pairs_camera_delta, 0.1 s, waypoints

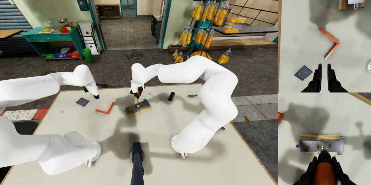R -11 11 800, 0 64 77, 89 -35 29, 36. L -355 28 777, 0 65 76, 36 71 -61, 13. Camera 805, 0 -65 -76

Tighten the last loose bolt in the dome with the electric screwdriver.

R: position x=+2 y=+4 z=+3 rotation rx=-0.6 ry=+0.8 rz=-0.5 grip=-16 | L: position x=+0 y=+0 z=+0
